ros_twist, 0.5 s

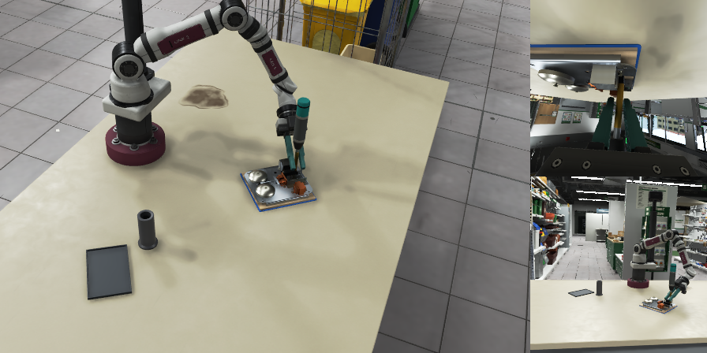R 477 64 820, 47 -72 -51, 84 55 -1, 16. Camera 786 -1159 1820, -24 73 -64, 93 36 7

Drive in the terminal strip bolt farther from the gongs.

twist: {linear: {x: 0.000, y: 0.002, z: 0.002}, angular: {x: -0.01, y: 0.00, z: -0.02}}
gripper: {position: 0.001}
